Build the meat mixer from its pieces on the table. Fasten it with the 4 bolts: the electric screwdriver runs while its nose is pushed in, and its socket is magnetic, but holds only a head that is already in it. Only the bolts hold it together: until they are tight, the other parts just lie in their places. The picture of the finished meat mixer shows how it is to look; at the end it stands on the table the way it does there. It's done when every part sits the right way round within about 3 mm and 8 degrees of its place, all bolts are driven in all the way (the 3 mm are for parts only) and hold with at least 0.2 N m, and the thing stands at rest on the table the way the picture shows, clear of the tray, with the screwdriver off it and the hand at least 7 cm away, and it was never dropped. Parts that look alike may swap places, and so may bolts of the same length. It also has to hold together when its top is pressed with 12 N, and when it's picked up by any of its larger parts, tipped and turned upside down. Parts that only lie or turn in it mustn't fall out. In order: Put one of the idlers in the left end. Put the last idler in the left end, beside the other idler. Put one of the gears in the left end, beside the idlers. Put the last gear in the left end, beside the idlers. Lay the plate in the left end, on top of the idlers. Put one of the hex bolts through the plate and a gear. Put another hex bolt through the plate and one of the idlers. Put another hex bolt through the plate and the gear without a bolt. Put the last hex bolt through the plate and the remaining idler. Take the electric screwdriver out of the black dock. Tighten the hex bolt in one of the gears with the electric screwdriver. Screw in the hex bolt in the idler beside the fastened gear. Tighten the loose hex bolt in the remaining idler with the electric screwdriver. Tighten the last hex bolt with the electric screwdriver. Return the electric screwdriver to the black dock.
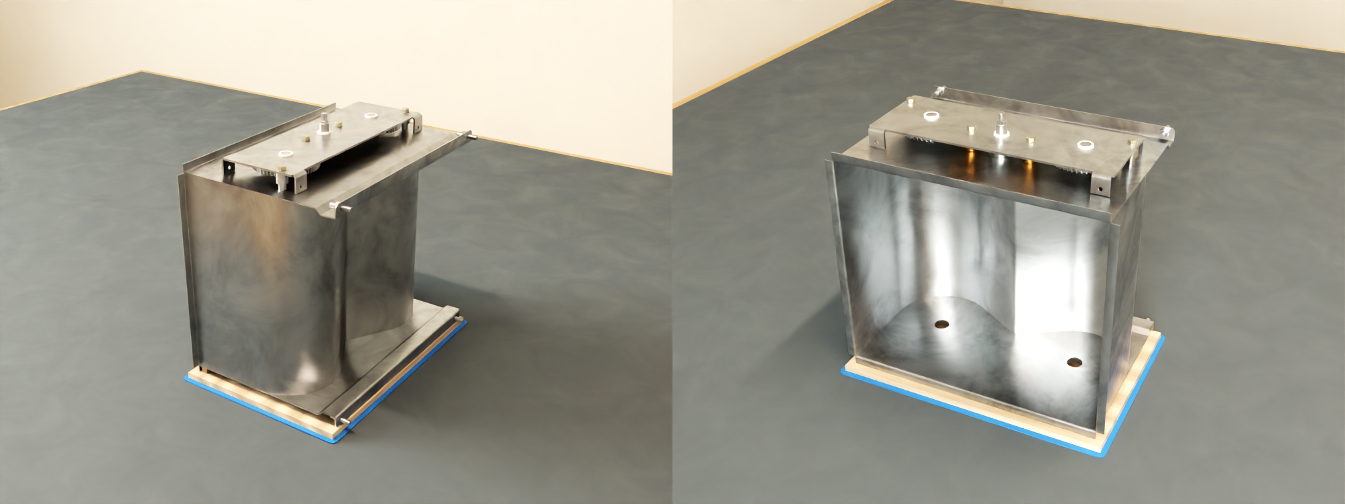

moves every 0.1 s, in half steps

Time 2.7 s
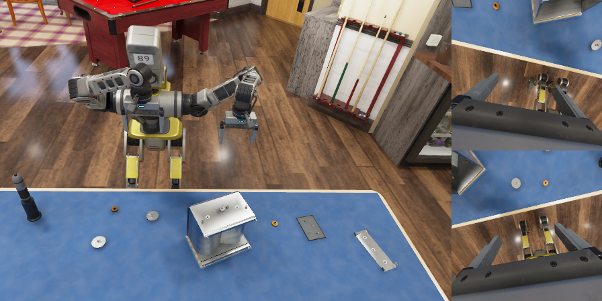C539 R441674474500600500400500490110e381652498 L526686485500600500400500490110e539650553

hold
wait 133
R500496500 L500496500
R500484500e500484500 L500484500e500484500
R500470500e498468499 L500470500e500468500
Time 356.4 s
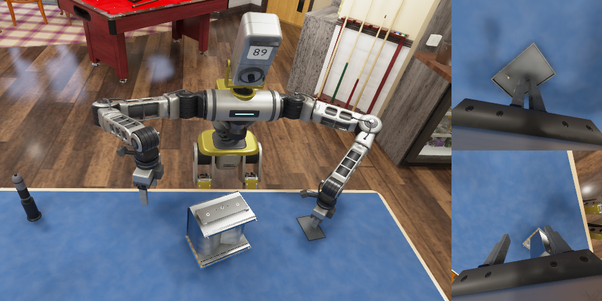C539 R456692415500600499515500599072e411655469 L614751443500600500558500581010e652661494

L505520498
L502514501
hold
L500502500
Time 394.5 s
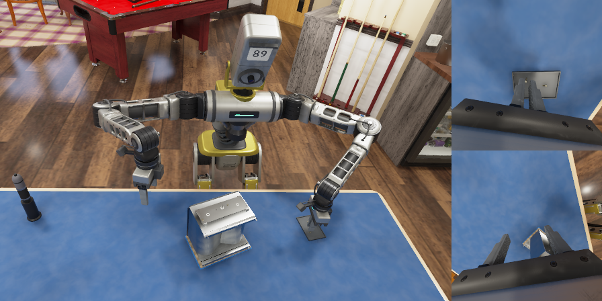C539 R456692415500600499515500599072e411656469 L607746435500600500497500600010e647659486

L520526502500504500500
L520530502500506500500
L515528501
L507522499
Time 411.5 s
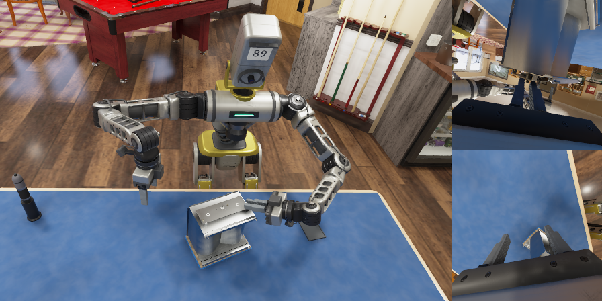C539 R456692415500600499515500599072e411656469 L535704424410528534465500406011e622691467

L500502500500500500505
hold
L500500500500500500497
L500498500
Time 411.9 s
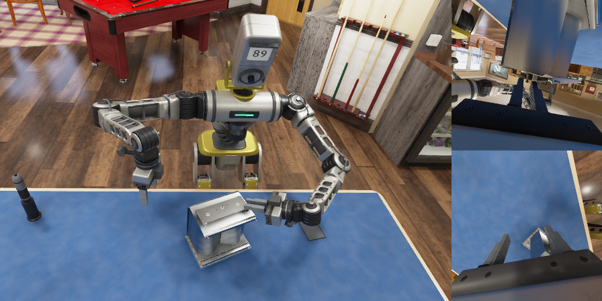C539 R456692415500600499515500599072e411656469 L535704425410528534465500406013e622691467

L504492500
L510482499498502499500
L520474497495504493500
L530472498489508487500
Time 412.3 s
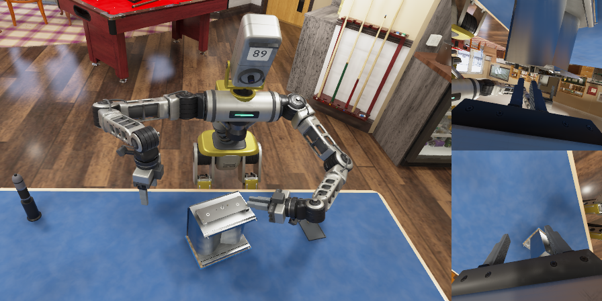C539 R456692415500600500515500599072e411656469 L538700424412532535463499407013e623688467

L541476500482512479500
L549482502476518469500
L554486502473520462500
L553488504470520459500
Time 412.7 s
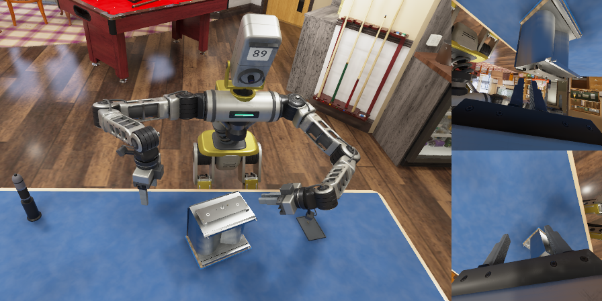C539 R456692415500600499515500599072e411656469 L549697425427557537450493413013e626678465

L552490506469518456500
L552490506470516454500e512434502
L552488506470514454500
L554488505469512453500
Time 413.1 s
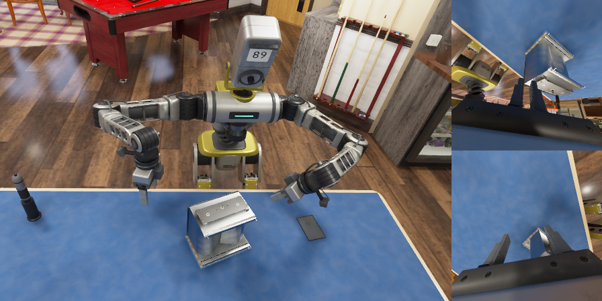C539 R456692415500600500515500599072e411657469 L560694426455585528438493422013e628664465

L556488506469510453500
L558486507470506454500
L554486505471504457500
L548488504474502461500
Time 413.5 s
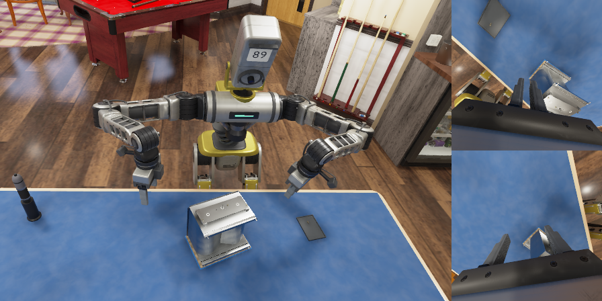C539 R456691415500600499515500599072e411657469 L572692427486599508433497425013e631655469

L537490504480502471500
L523492504488500480500
L512496502494500490500
L504498500
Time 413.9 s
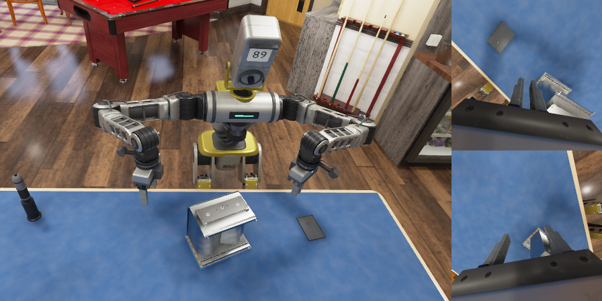C539 R456692415500600500515500599072e411657469 L576690428499600500433499426013e632651470

hold
hold
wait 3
B498500500
B490500500
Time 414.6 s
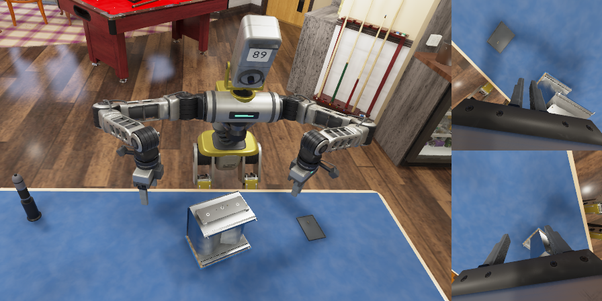C539 R456692416500600500515500599072e411657469 L576690428499600500433499426013e632651471

B481500500
R500498504500500500500 B480500500
R499498502 B489500501
R507502492 L505502498 B495500510
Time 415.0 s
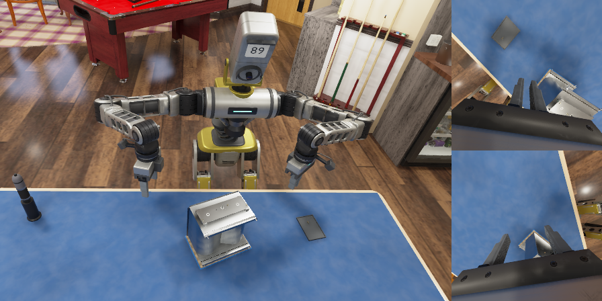C539 R455691422500600499514500599072e410657475 L575690435499600500433499426013e631651478

R520504484502496501500 L519504503501496498500 B492500524
R538500480500490500500 L533500518500490500500 B485499540
R553496479500488500500 L544496529498488499500 B479499554
R555498478500488500500 L544498529500488500500 B475499564
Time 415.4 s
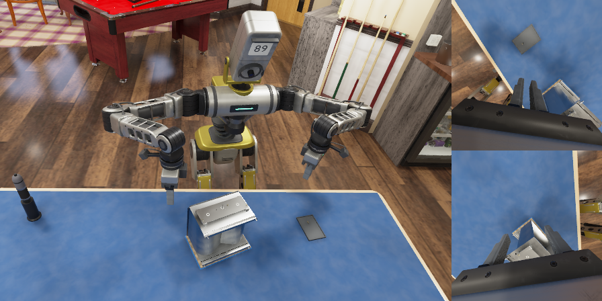C539 R478692417500600501495499600072e421656463 L593690453500600500449500414013e640651499

R551500482500488500500 L537502525500488500500 B473499570
R535500490498492499500 L524500522500492500500 B473498571
R516500495 L511500513500496500500 B474498568
R498500499 L498500499 B476498561
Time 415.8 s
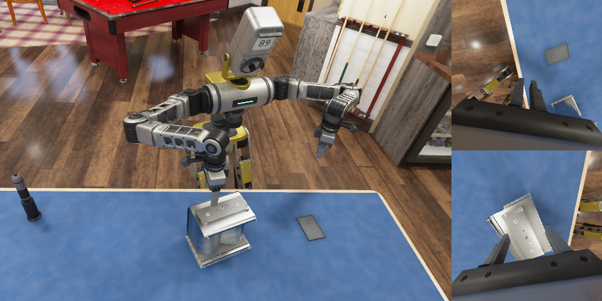C539 R507692420500600500470500595072e442655451 L609690484499600499473499404013e645652541

R483500502500502500500 L490500490500504500500 B480499551
R467500502500506500500 L482500479500508500500 B486499537
R452502501500510500500e460500519 L475500466503510499500 B493500521
R441502500500512500500 L471500457503512499500 B500500511
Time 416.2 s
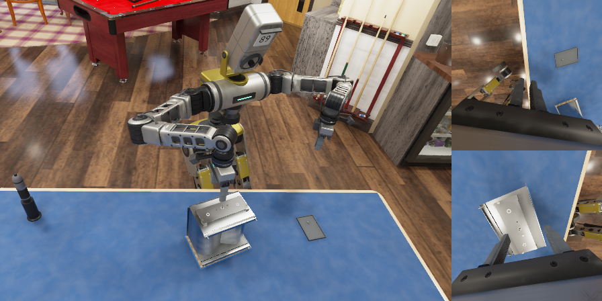C539 R509691424500600500465500594072e446655450 L609690492500600500476500403013e641652556

R454502500500510500500 L475502466500510500500 B511500517
R491502500500504500500 L495502493500502500500 B523501533
R534500496502494501500 L518502517500494500500 B532502550
R554500498502488501500 L528502532499490502500 B536502558
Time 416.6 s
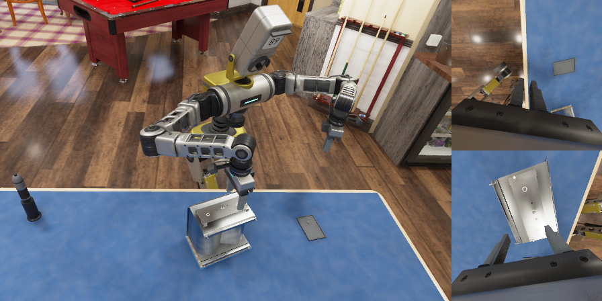C539 R530692415501600501456500590072e458655438 L622690494500600500487500401013e645651558

R543500501500490500500 L519500531499490502500 B535502557
R515500501 L504500514 B529501547
R485500499500504500500 L492500489500502500500 B519500530
R455498496500510500500 L482498467501510498500 B507500512
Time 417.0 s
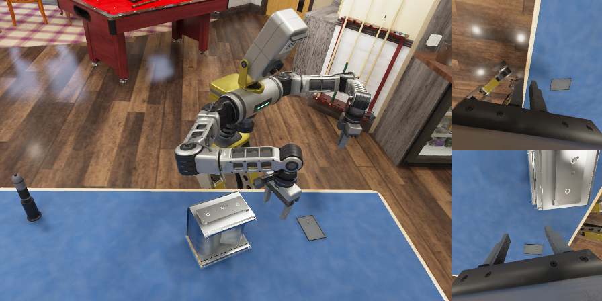C539 R556692409500600501444499583072e486655420 L636691499499600499500499400013e651652569

R438498493498512499500 L477496455501514498500
R444498494498512499500 L480498462500512500500
R467500498500508500500 L490500476500506500500
R488500498 L498502487
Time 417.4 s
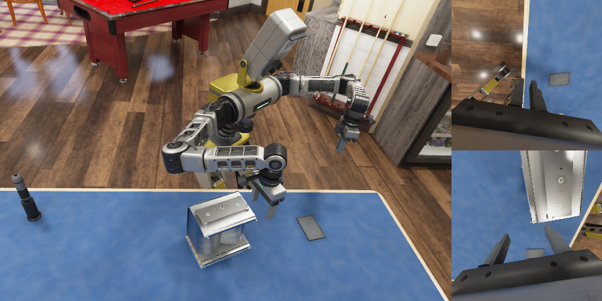C539 R545692409500600500451500587072e477657423 L632690492499600500493500400013e650651561

R496500500 L498500495498502499500
R498500499 L498500499
hold
hold
hold
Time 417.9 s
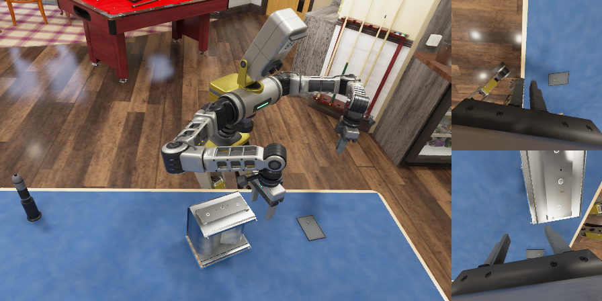C539 R545692408500600500450500587072e477657423 L632690492500600499493499400013e650651560

hold
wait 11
R502500501500498500497
R511506506500494500507
R523514513500488500481
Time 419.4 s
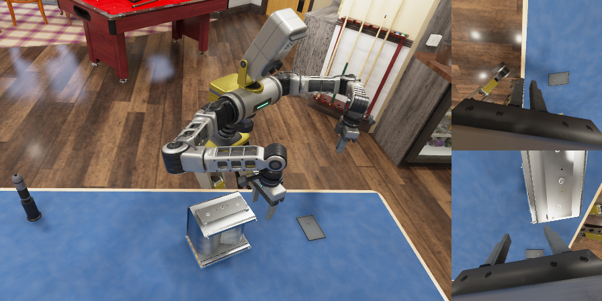C539 R546692409500600500449500586069e478657423 L632690492500600499493499400013e650651560

R540524522500478500500
R556536531500466500480
R569546540500456500500
R576554544500450500482
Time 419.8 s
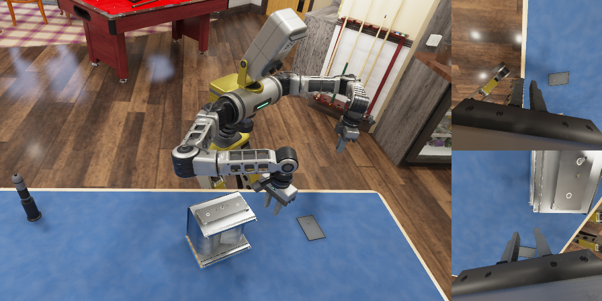C539 R557699415500600500430500572030e486658420 L632690492500600499493499400013e650651560

R578558545500448500500
R578560545500448500500
R578560545501448498500e574514495
R578560545501450498500 Le500500500
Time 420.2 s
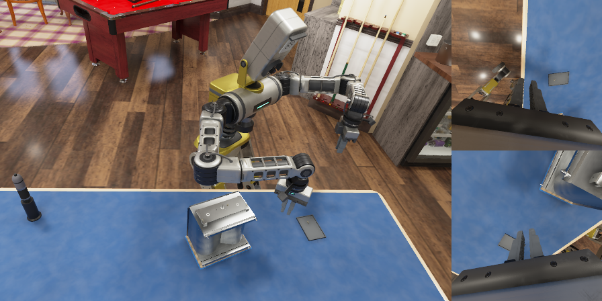C539 R574712425499600500408499540012e502661418 L632690492500600499492499400013e650650560

R576560544501450498500e577520506
R575564541500448500503
R577558542499448497500
R574566543499448497495
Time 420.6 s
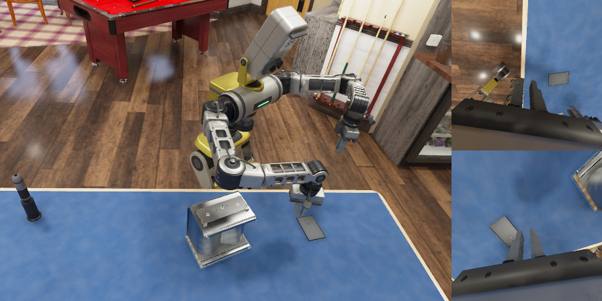C539 R590725434500600501400500503015e520666420 L632690492500600499493499400013e650650560

R574566540501448498500
R569566540500450500500
R562562536498456499500
R551554528499466497500
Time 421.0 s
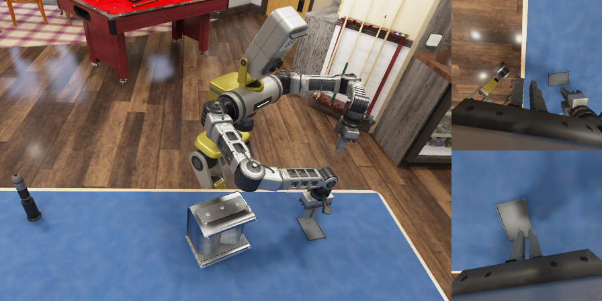C539 R605739443500600500406500467009e535673427 L632690492500600499493499400013e650650560

R533540518501478498500
R519526511500486500500
R509512505
hold
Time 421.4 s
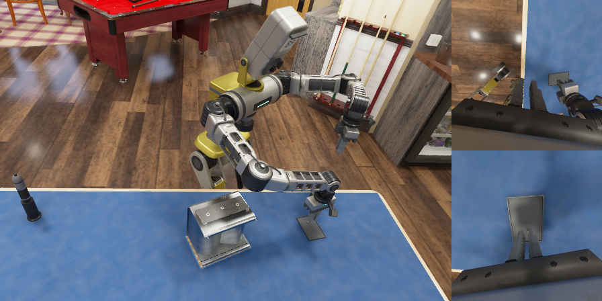C539 R610745446500600500410500456009e541676430 L632690492500600499493499400013e650650560

hold
hold
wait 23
R497506505
R493514512
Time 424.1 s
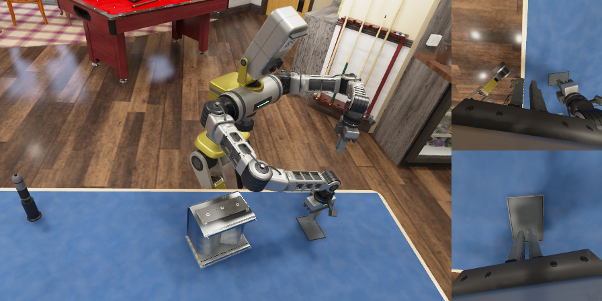C539 R610745446500600500410500456009e541677430 L632690492500600499493499400013e650650560

R490524518500502500500
R489528519
R491528516500502500500
R496524507
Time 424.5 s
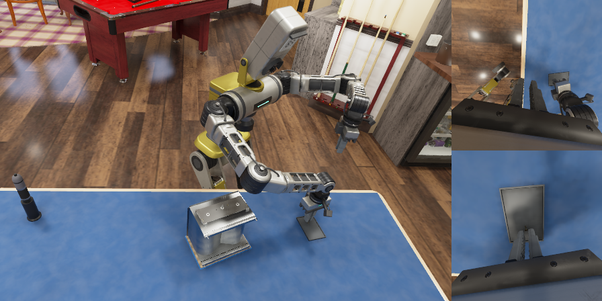C539 R608751449500600500410500457009e540679431 L632690492500600499493499400013e650650560

R499516502
R500510500
hold
hold
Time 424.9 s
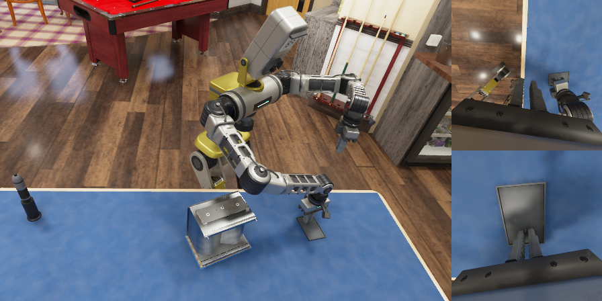C539 R608753450500600500410500457009e540681431 L632690492500600499493499400013e650650560

hold
hold
hold
hold
R500500500500500500491
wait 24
R500498500
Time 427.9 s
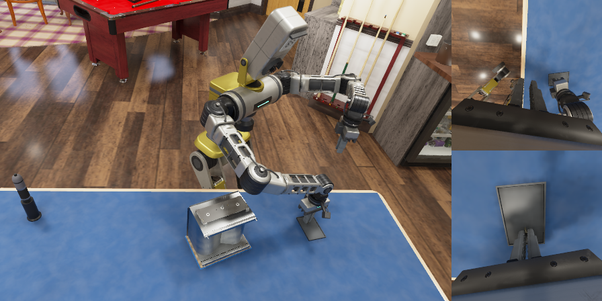C539 R608753450500600500410500457006e540681431 L632690492500600499493499400013e650650560

R498490499
R497474496500502500500
R493452492500504500500
R490432490500504500500
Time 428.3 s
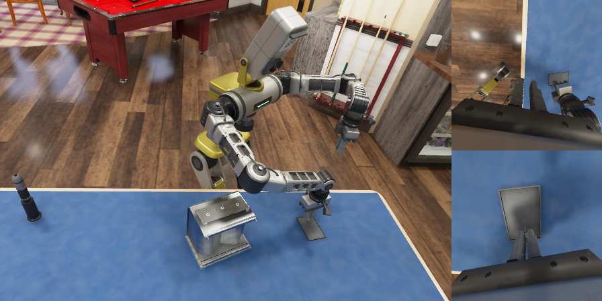C539 R607746449500600500409500459006e539678430 L632690492500600499493499400013e650650560

R485416485500506500500
R485406482500508500500
R484402480500508500500
R481402480502508501500
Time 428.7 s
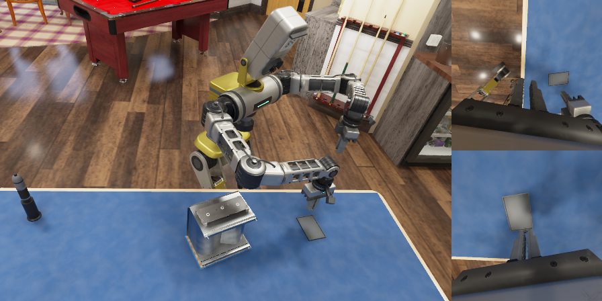C539 R603726445501600500407501464006e534668425 L632690492500600499493499400013e650650560

R481404480501508503500
R479404480499508502500
R479404480500508500500
R479406480500508500500
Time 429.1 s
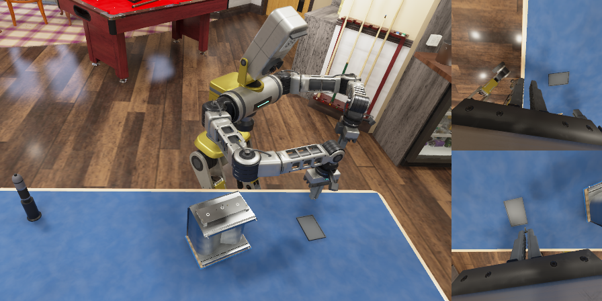C539 R599705441501600500405501470006e529659423 L632690492500600499493499400013e650650560

R483416481500508500500
R485428485500506500500
R488450489501504503500
R493468492
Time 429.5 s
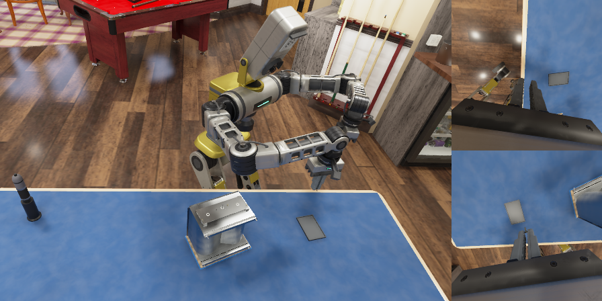C539 R596692438500600501404500474006e527652423 L632690492500600499493499400013e650650560

R497486496500502500500
hold
hold
hold
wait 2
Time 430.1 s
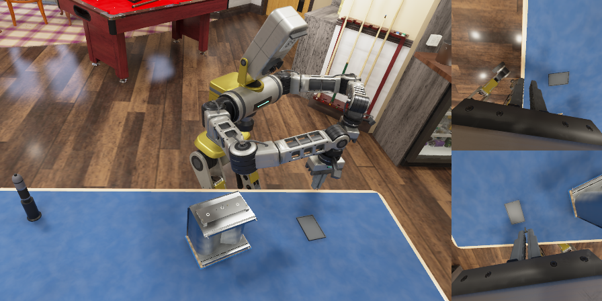C539 R596691437500600500403500474006e526651423 L632690492500600499493499400013e650650560

B494500500
B483500500
B473500500
B474500500
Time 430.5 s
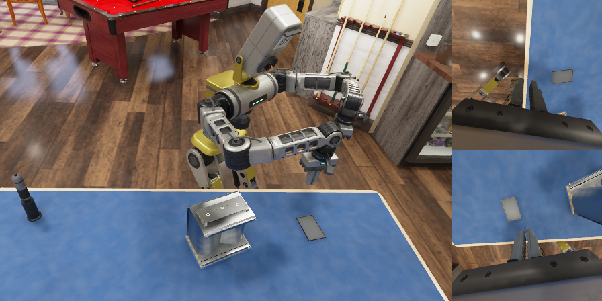C539 R590690443500600500403500474006e522651427 L626690497500600499493499400013e646650565

B485500499
R498502495 L501502494 B490500493
R491504488502504501500 L498504483500504500500 B484500482
R472498485500508500500 L484498475500508500500 B470501468
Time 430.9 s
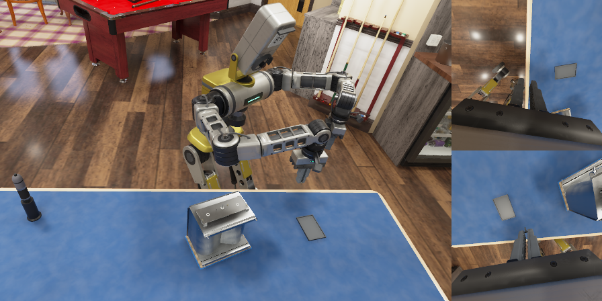C539 R580691444500600501402500479006e513652432 L619691496499600499487499401013e641650565

R458496481498510499500 L473496469500510500500 B457502456
R454498479498510499500 L474498465500510500500 B447503446
R457500483500510500500 L474500468498510499500 B441503440
R463498489502508501500 L475498475498508499500 B437503435
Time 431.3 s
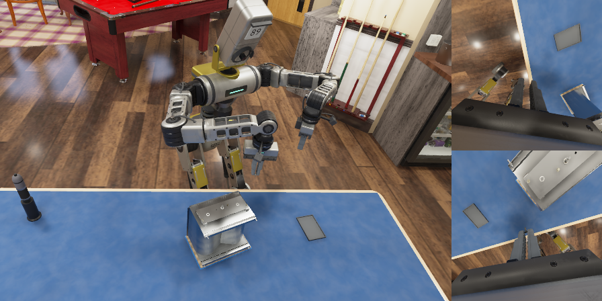C539 R537691450500600500400500503006e473652449 L587690492499600499464499407013e624650555

R473498495500506500500 L482498483500506500500 B435504434
R486500497 L491500491 B437504436
R500500500 L502500501 B442503441
R513500501502498501500 L511502506498498499500 B450503448
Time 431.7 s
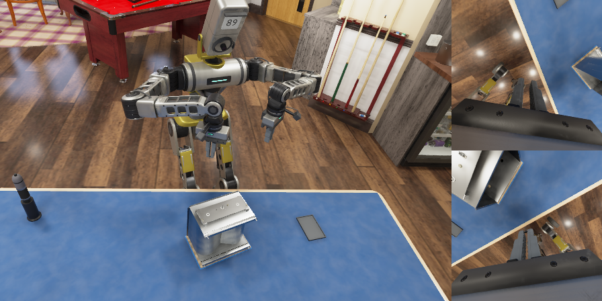C539 R499690469501600500403501523006e433653481 L557690500499600500446500416013e604650554

R525500500502494501500 L519502511498496499500 B459502458
R538500502499492502500 L528502515500492500500 B471501469
R545502502499492502500e538490493 L535500519502490501500 B484500483
R548502499500490500500 L539502521502490501500 B497500492
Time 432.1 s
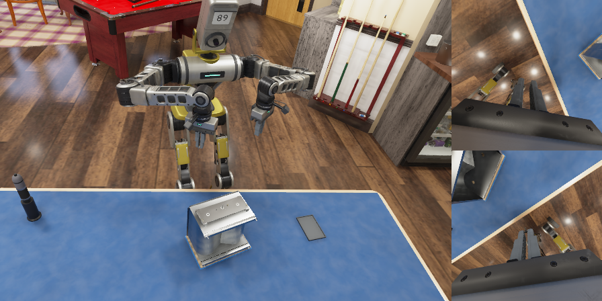C539 R493690479500600500403500525006e424652499 L551690509500600500444500417013e599650560

R541502500500490500500 L533502518500492500500 B511500490
R518502501500496500500 L512502507 B523500479
R486502497501504498500 L488502489500502500500 B535499466
R463502496501508498500 L473502478502508501500 B545498454
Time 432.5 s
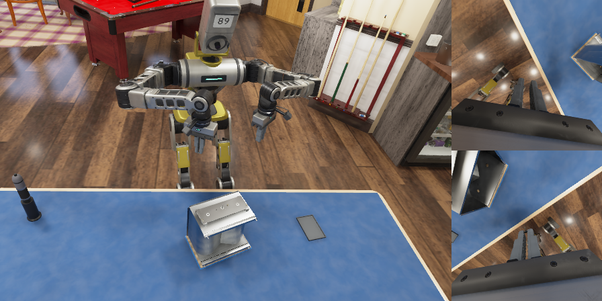C539 R489690469501600500405501531006e424651494 L549690495499600499439499421013e602650548

R458502498501510498500 L469500478502510501500 B554497445
R463502500502510501500 L471500482500510500500 B560496439
R473500503502508501500 L477500487500508500500 B564496436
R482500504 L483500493 B565496435
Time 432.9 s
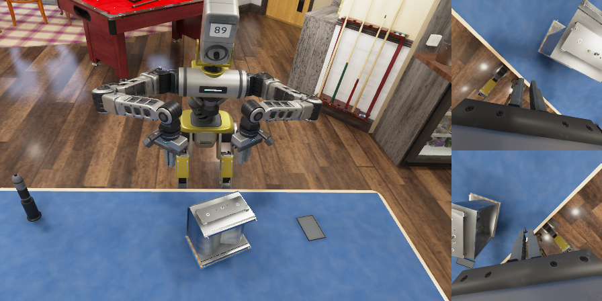C539 R465690447501600500415501553006e407652485 L530690458499600500422499438013e592650501

R489500503500502500500 L490500497500502500500 B564496436
R496500503 L497500501 B560497440
R504500500 L504500502 B553497446
R515498494500496500500 L513500505500496500500 B545498454
